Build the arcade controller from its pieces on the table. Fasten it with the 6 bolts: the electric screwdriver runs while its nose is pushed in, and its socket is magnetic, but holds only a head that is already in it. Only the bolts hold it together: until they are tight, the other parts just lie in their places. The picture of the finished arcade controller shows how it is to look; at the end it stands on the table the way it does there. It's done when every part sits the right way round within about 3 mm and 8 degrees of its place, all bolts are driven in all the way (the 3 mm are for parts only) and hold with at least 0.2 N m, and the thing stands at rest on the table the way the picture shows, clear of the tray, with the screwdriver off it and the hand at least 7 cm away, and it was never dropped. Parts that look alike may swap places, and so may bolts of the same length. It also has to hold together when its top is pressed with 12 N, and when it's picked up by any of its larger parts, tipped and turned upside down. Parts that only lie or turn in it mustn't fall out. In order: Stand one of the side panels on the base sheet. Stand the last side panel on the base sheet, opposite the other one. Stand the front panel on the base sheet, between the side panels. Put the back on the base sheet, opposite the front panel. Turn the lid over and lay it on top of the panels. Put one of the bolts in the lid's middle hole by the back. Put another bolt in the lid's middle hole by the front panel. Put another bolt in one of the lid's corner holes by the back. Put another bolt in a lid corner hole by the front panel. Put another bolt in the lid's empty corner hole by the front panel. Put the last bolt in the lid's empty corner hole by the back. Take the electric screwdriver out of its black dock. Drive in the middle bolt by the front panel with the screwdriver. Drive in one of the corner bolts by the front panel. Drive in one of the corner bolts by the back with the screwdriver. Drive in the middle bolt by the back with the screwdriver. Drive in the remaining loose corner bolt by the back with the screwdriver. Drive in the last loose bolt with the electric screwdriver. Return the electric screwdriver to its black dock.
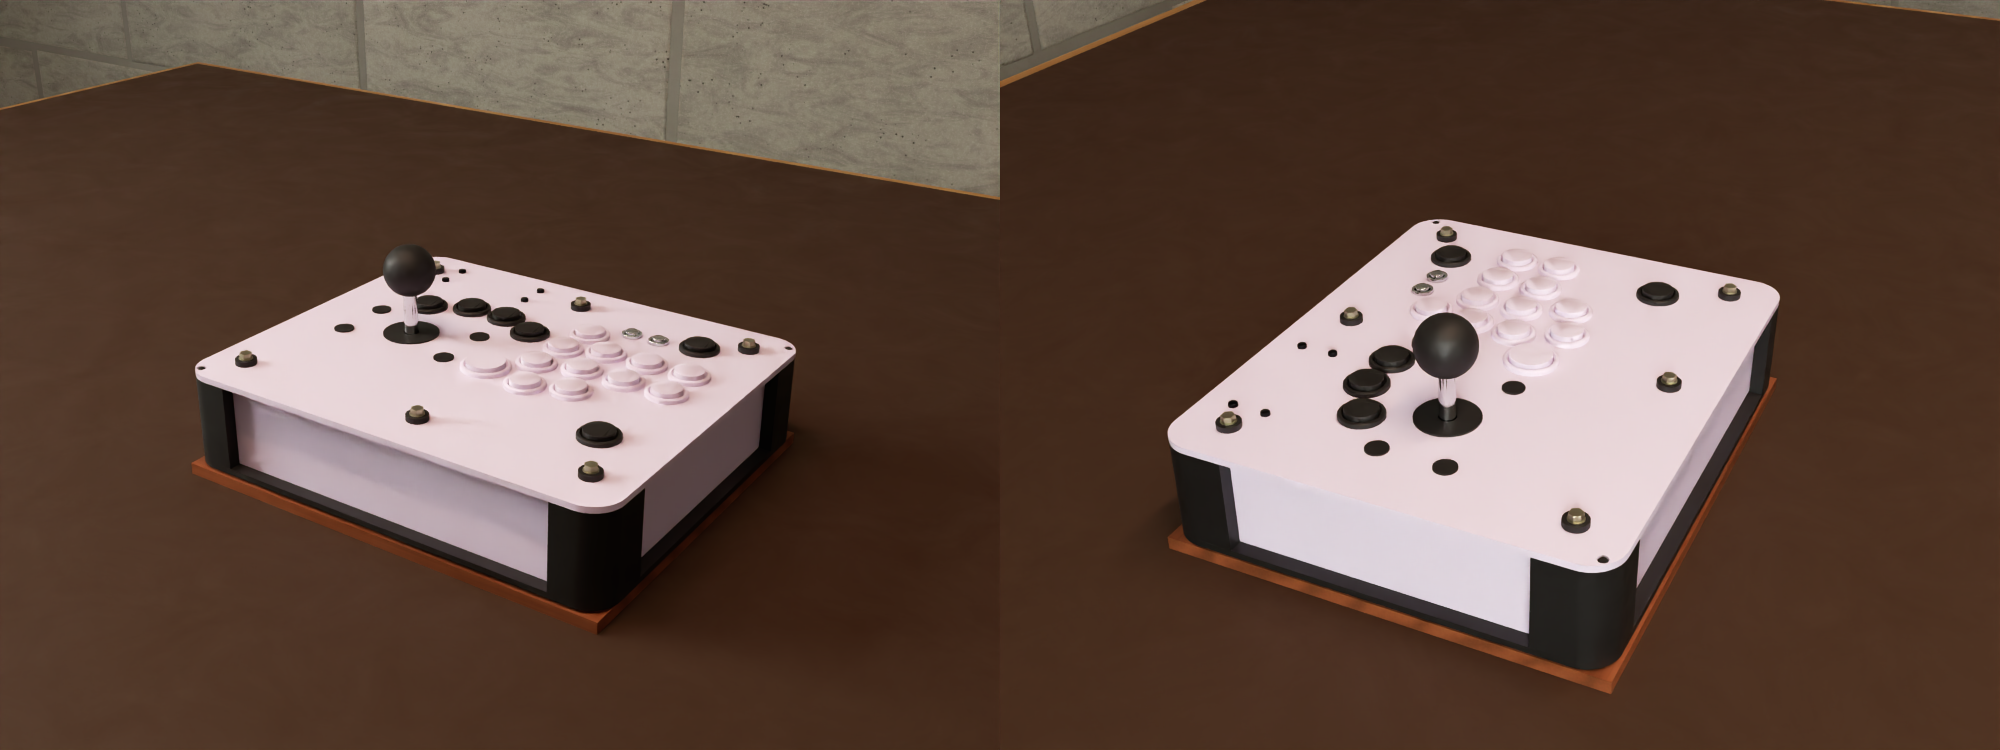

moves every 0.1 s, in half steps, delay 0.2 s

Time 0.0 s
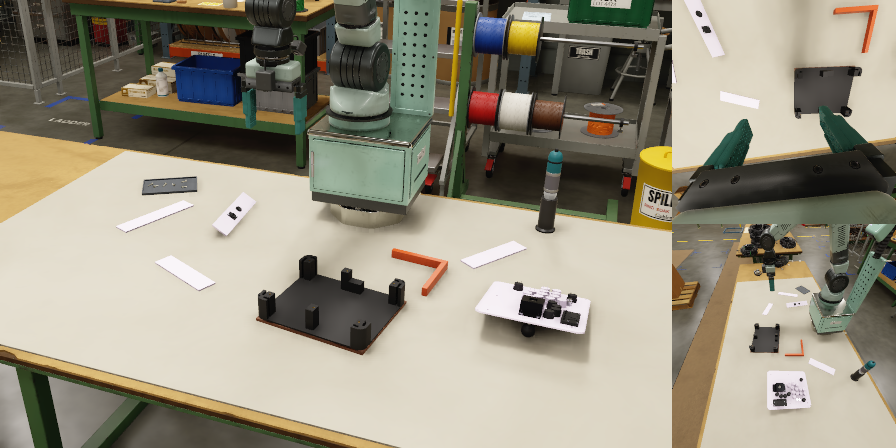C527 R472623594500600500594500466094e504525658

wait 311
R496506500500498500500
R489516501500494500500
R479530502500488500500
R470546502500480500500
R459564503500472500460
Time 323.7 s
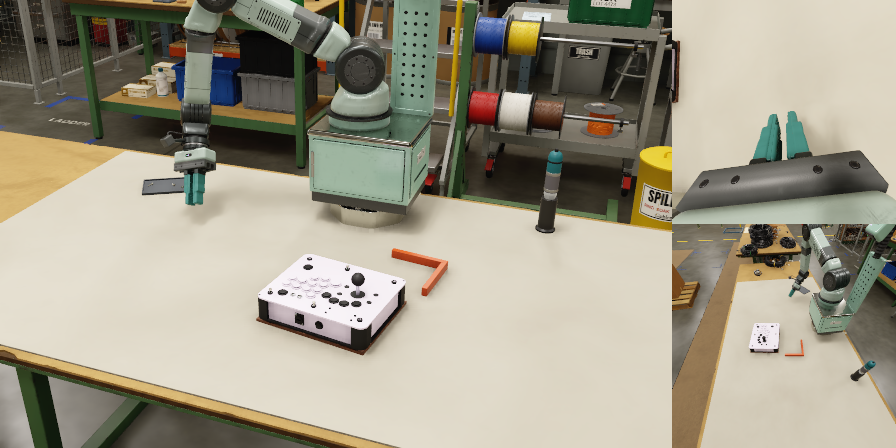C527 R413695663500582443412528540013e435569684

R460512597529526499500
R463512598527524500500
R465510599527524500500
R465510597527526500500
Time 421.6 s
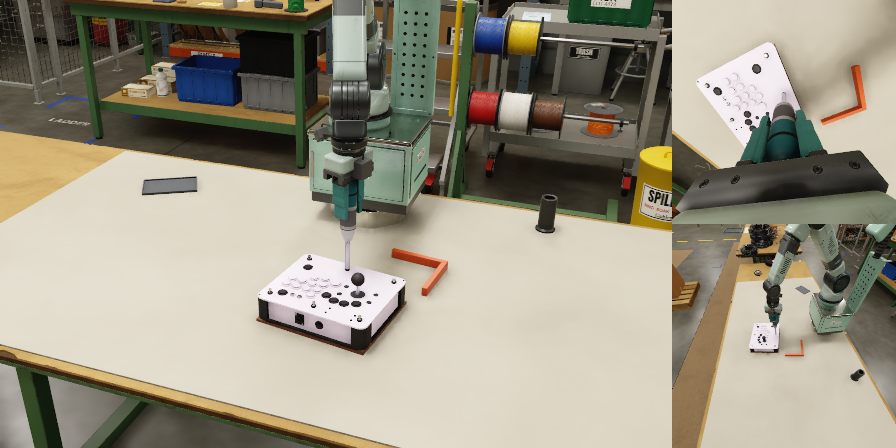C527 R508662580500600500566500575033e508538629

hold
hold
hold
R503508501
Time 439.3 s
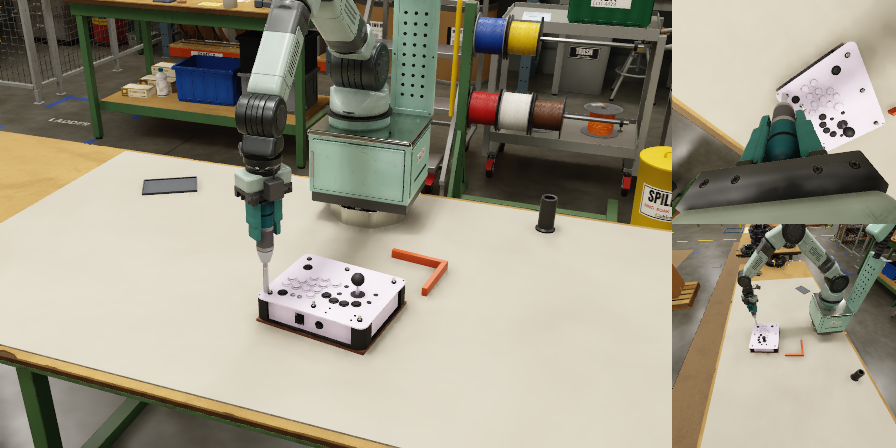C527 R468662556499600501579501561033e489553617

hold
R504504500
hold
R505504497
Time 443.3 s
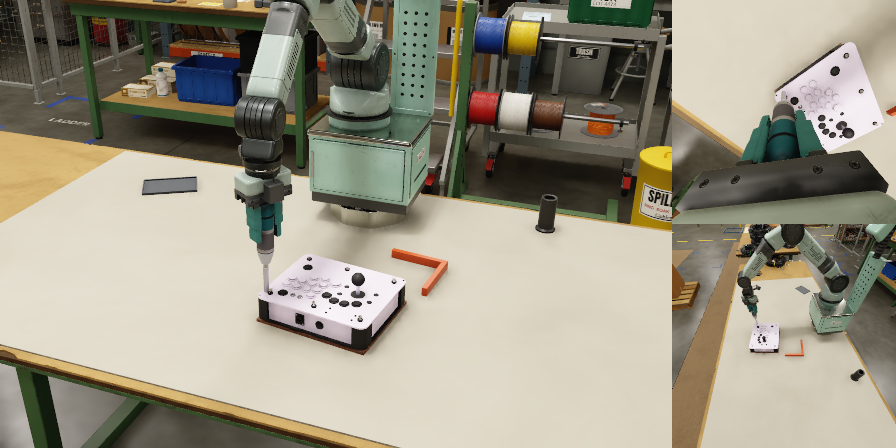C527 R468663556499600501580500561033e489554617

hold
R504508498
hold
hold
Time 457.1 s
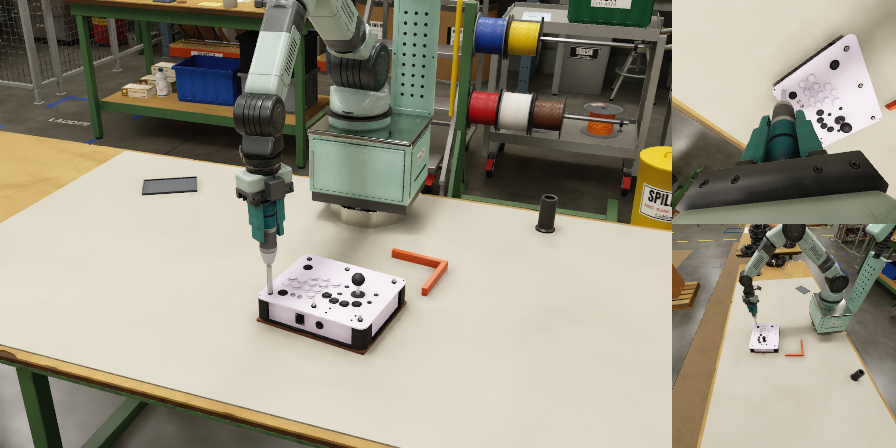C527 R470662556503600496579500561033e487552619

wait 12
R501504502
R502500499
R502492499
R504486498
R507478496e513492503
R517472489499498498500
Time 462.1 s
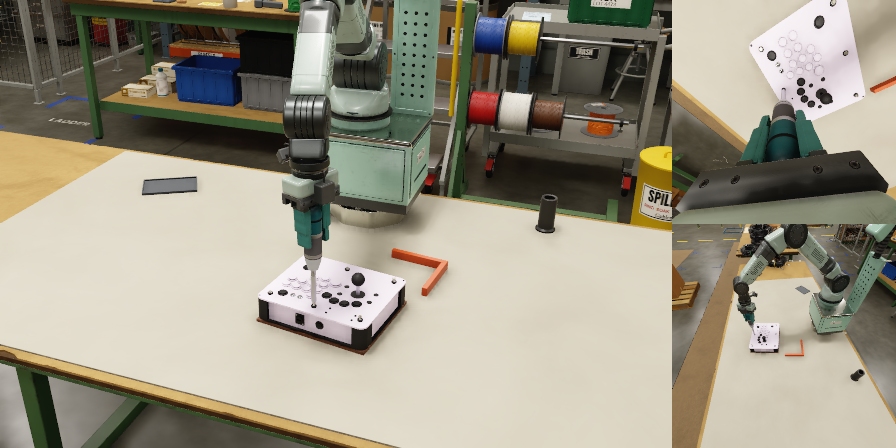C527 R491659544503600497572500570033e498554613

R502504499
R502506499
R501510502
R501510502
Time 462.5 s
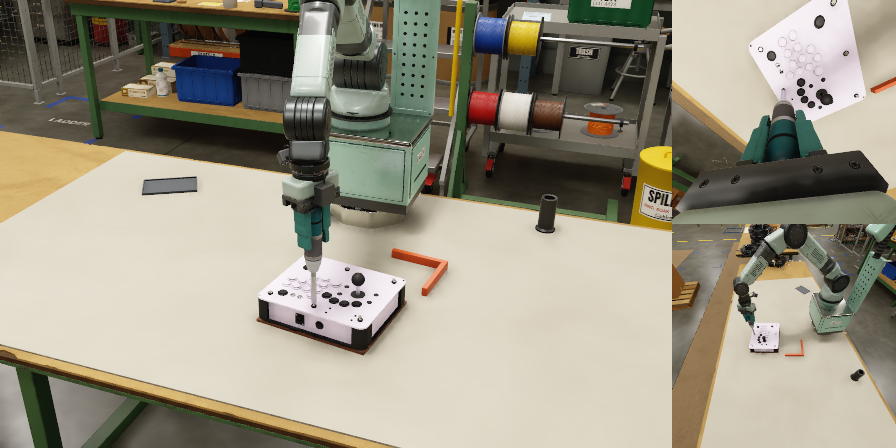C527 R491660544503600497572500570033e498555613

R501510502
hold
hold
hold
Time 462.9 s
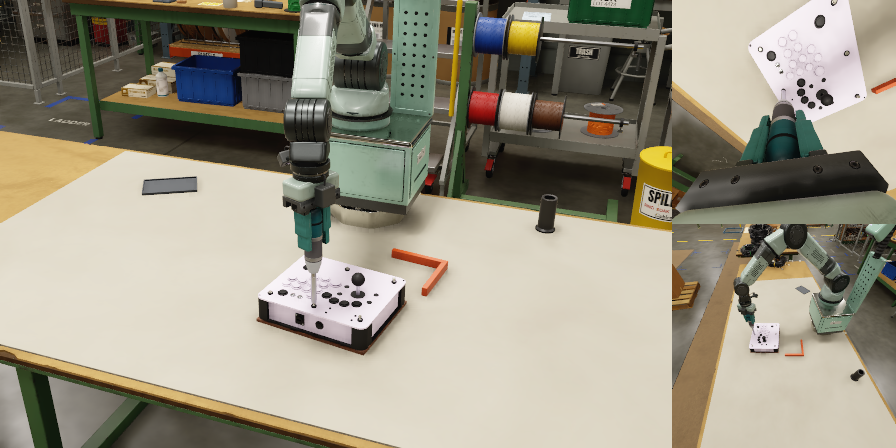C527 R491661544503600497572500570033e498555613

R501508502
hold
hold
R503506501
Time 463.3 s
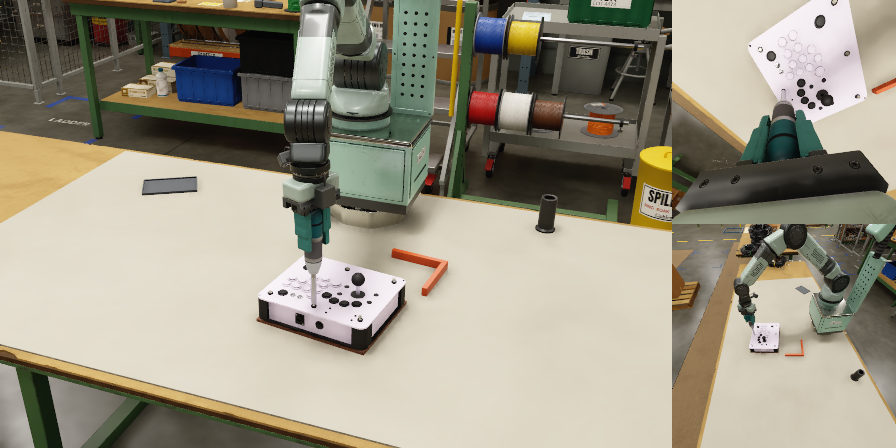C527 R491661545503600497572500570033e498555612

hold
hold
R501506502
hold
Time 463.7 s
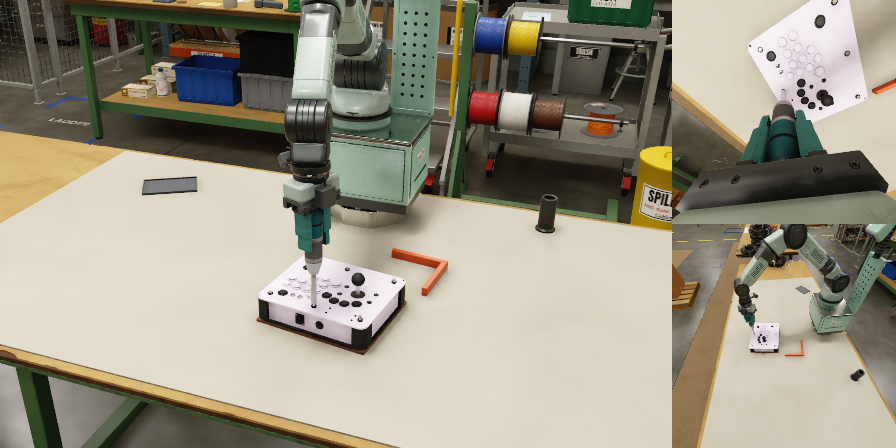C527 R492661545503600497572500570033e498555612

hold
R503508501
hold
R501508502
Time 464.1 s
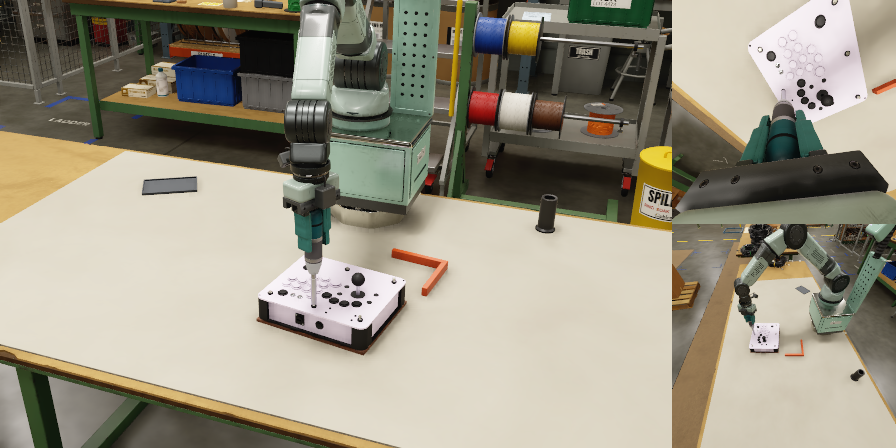C527 R491661545503600496572500570033e498555612

hold
hold
R503508501
hold
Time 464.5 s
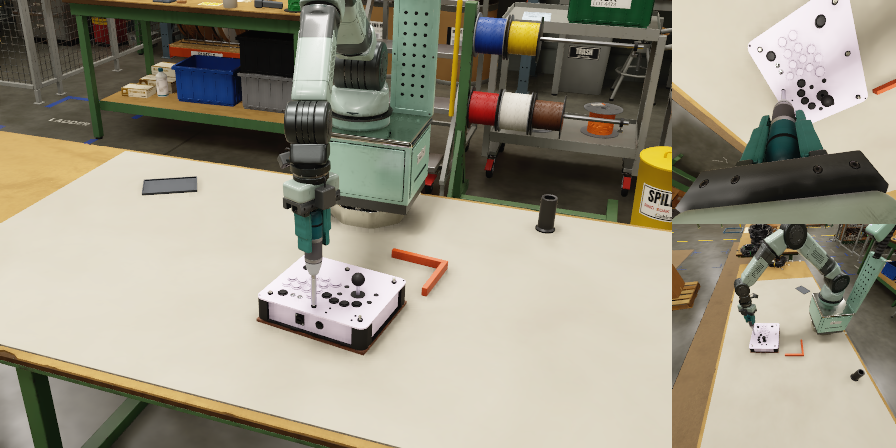C527 R491662545503600496572500570033e498555612

hold
R501506502
R500506500
hold
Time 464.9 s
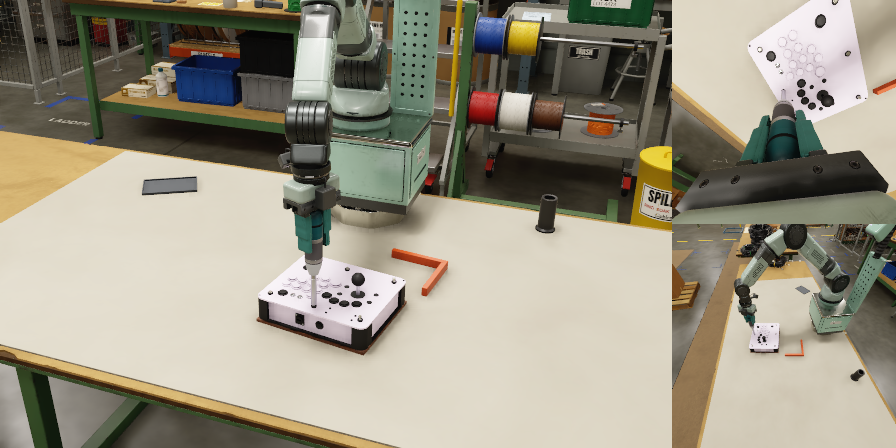C527 R492662545503600497572500570033e498555612

R501508502
hold
R503506501
hold
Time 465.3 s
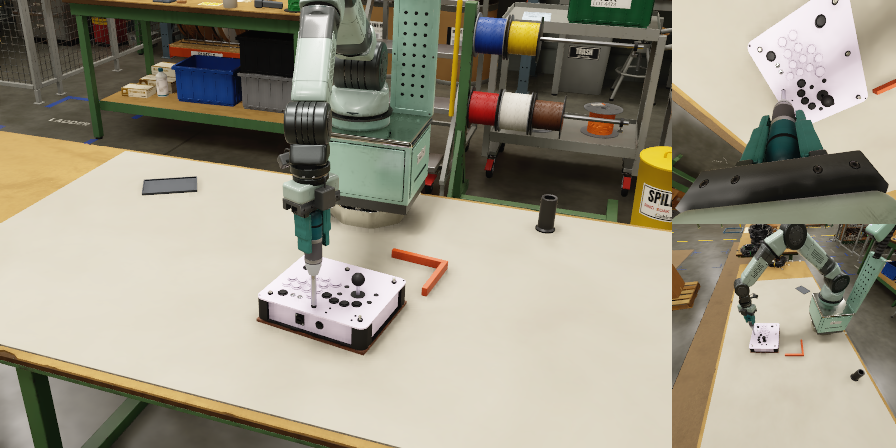C527 R491662545503600497572500570033e498555612

R503508501
hold
hold
hold
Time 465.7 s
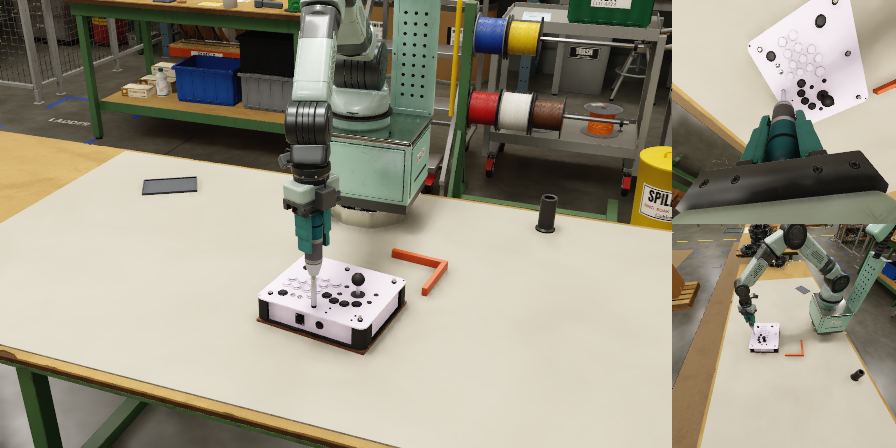C527 R492662545503600497572500570033e498555612

R502508499
hold
R500506500
R501506502
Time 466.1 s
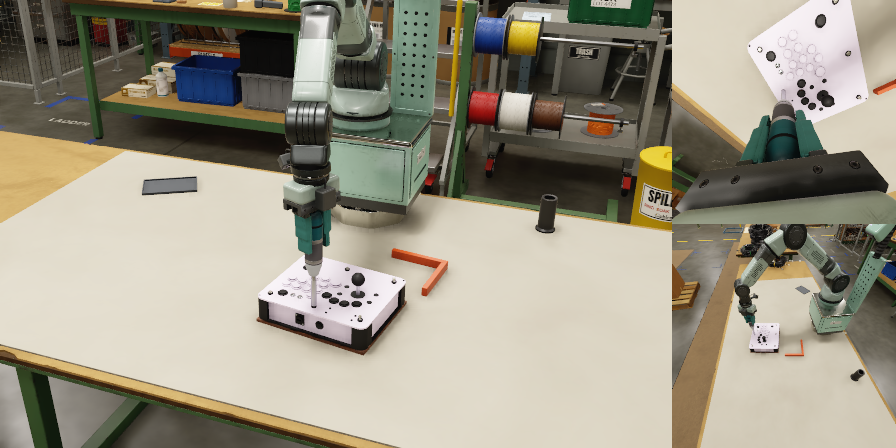C527 R492662545503600497572500570033e498556612

hold
hold
hold
hold
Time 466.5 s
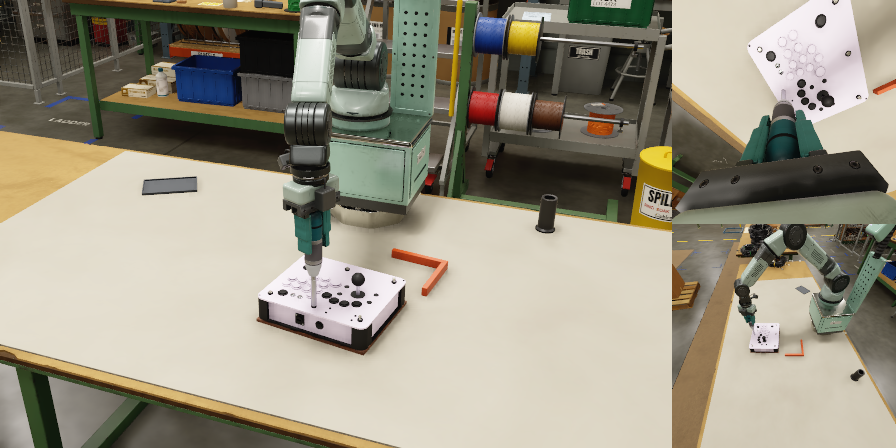C527 R491662545503600497572500570033e498556612

R503508501
hold
hold
hold
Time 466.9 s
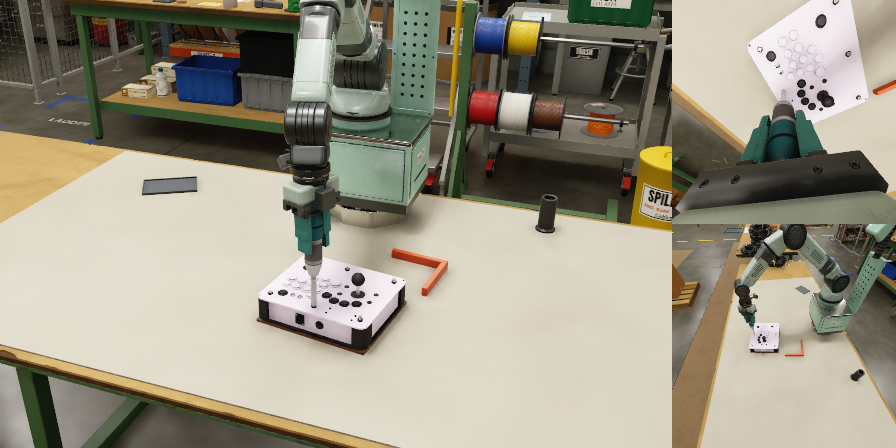C527 R491662545503600497572500570033e498556612

hold
hold
hold
hold
hold
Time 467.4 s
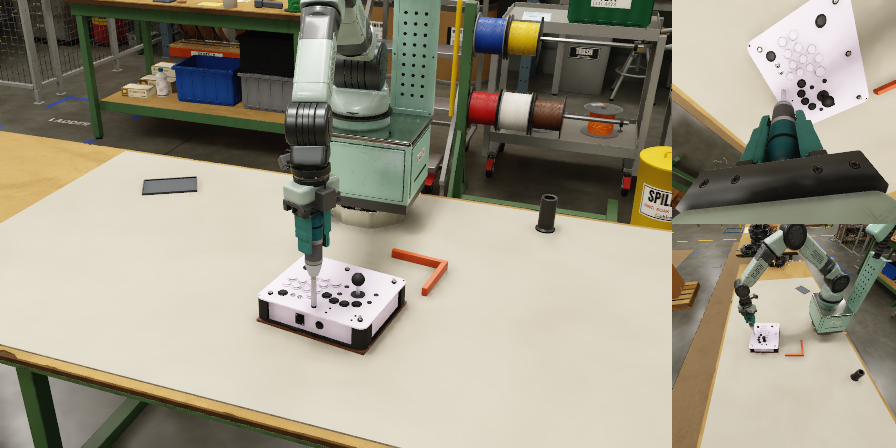C527 R492662545503600497572500570033e498556612

hold
R503504501
R503502501
R503498501
R501492502
R503486501
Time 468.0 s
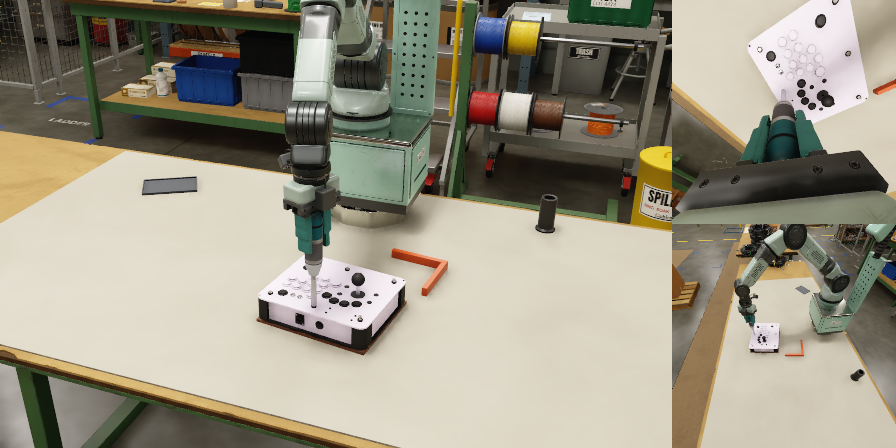C527 R492662545503600497572500570033e498555612

R508476498501498497500
R520472492500496500500
R533476481500496500500
R549486473500494500500
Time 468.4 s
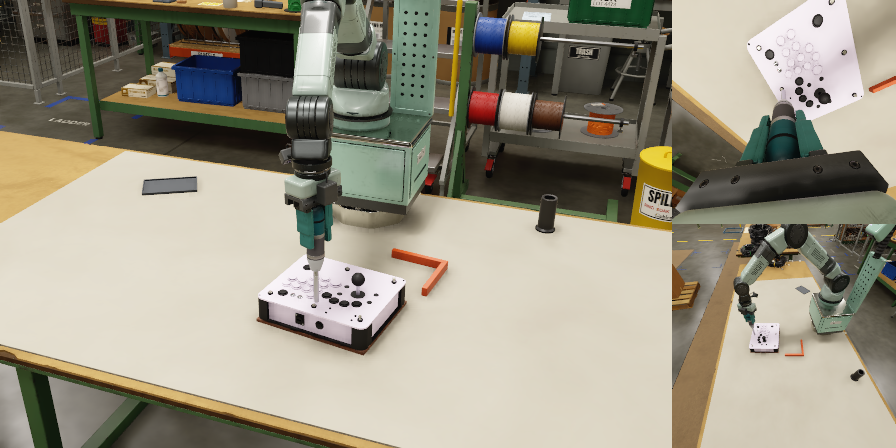C527 R493659544504600497571500570033e498554613

R562496468500490500500
R570500466500490500500
R562502468500492500500
R550506474500492500500
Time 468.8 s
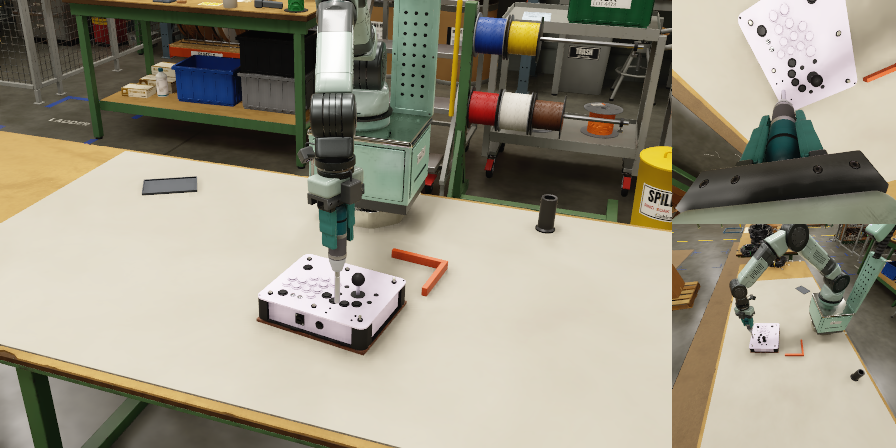C527 R504657538504600497567500574033e503556611

R534510483
R517510489
hold
hold
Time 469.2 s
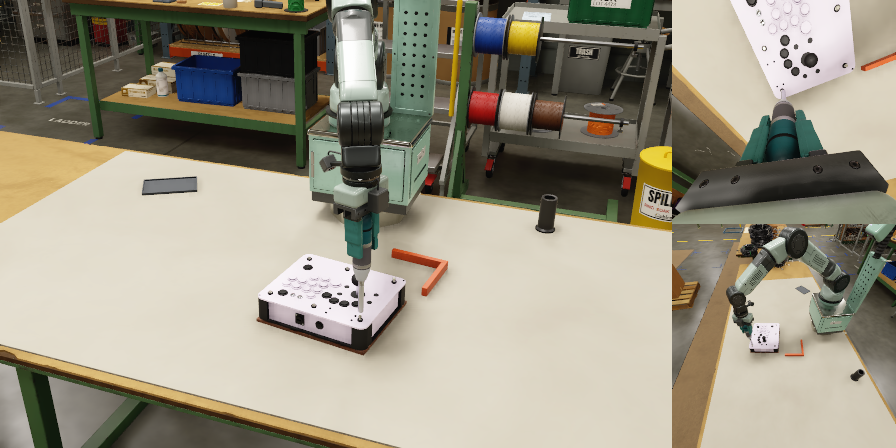C527 R514659534504600497564500577033e508560607

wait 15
R499500498
R496502497
R496502497
R497502499
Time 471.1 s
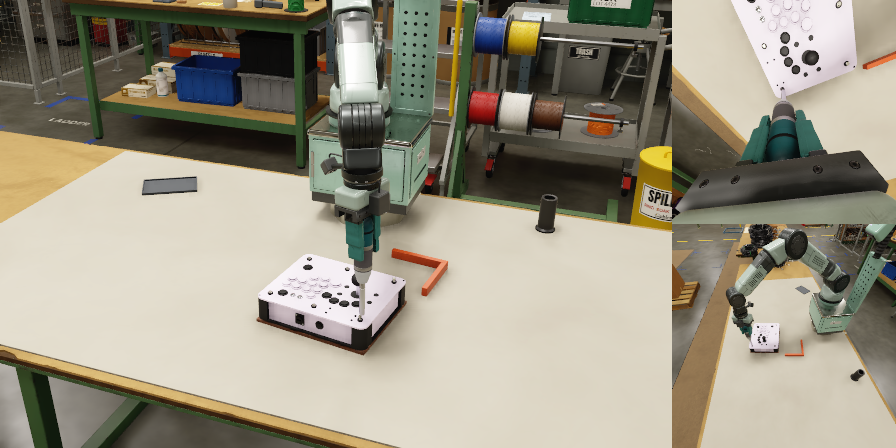C527 R514659533504600497564500577033e509561606

R498502501
R499504503
R498506501
R498508501500498500500
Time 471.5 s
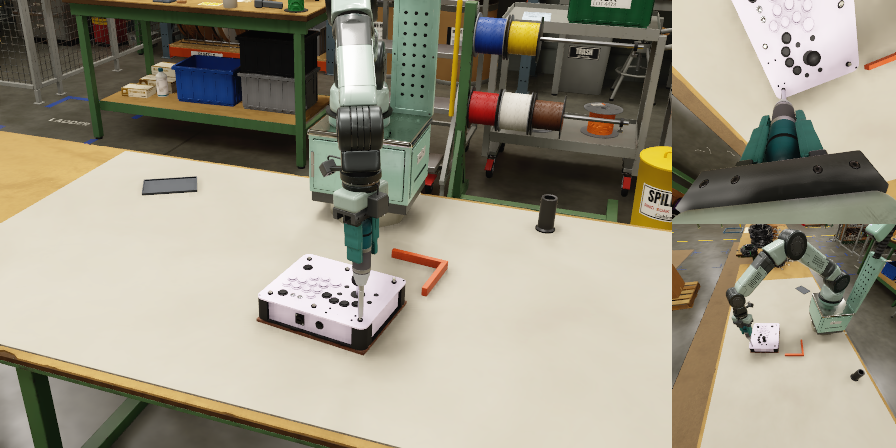C527 R513660533504600497564500577033e508562606

R498510501
hold
R500508500
R501508502
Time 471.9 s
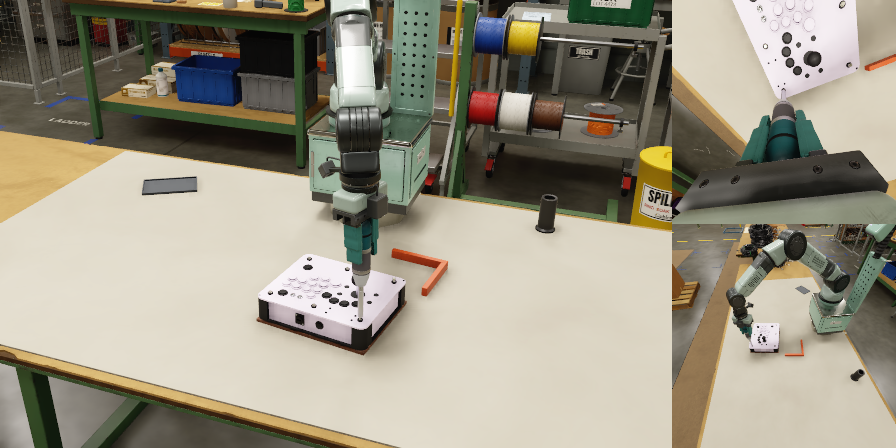C527 R513660533504600497563500578033e508562606

hold
R503508501
hold
R499508498
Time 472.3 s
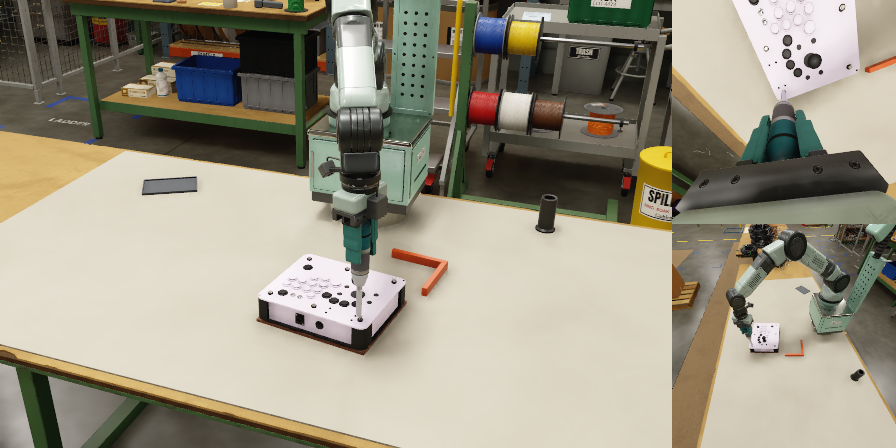C527 R513661533503600498563500578033e508562605

R500508500
hold
R500508500
hold
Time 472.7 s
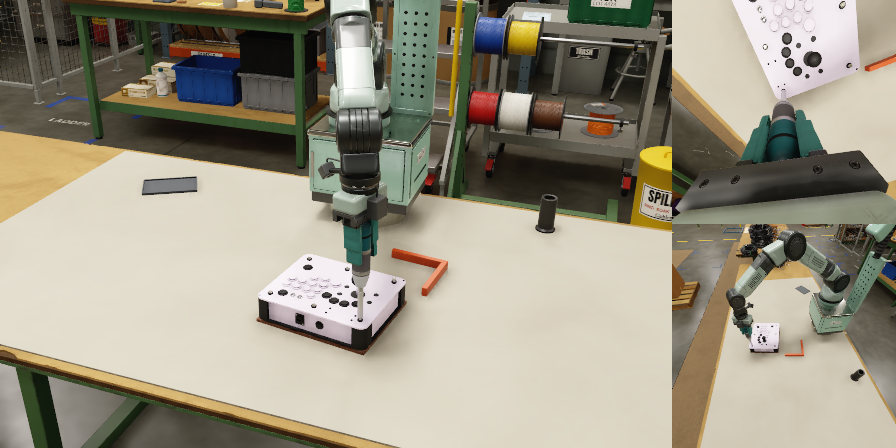C527 R513661533504600498563499578033e508562605

hold
hold
R499506503
hold
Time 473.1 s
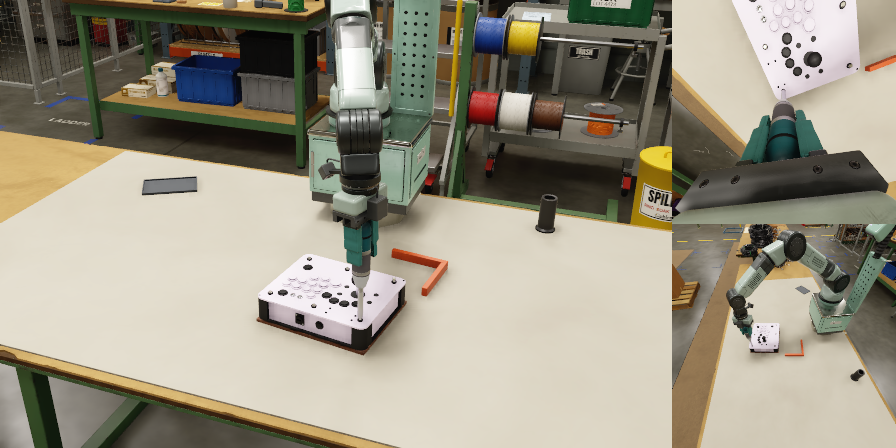C527 R513661533504600498563499578033e508562605

hold
R500508500
hold
R498508501
